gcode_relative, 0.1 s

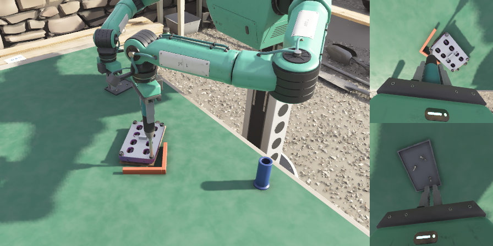R 504 -309 793, 0 0 -100, -13 99 0, 9. L 594 160 955, -1 0 -100, -16 -99 0, 34. Base. Camera 975 887 1527, -46 -66 -59, -82 57 0

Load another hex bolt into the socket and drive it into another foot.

T1 G91 G1 X0.0 Y0.0 Z0.0 A0.0 B0.0 C0.0 S9.4
T2 G91 G1 X0.0 Y0.0 Z0.0 A0.0 B0.0 C0.0 S24.2
